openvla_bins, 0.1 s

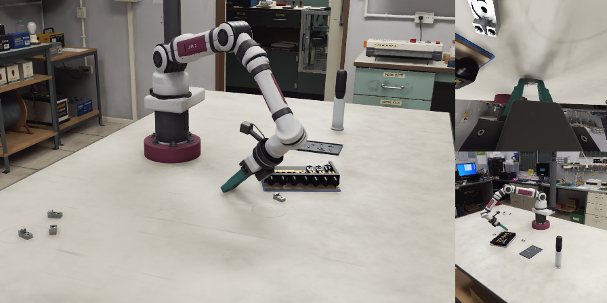R 8 85 1319, -55 51 66, -65 24 -72, 28. Camera 532, 1 -94 -33

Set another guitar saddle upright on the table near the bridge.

128 128 128 128 128 128 134
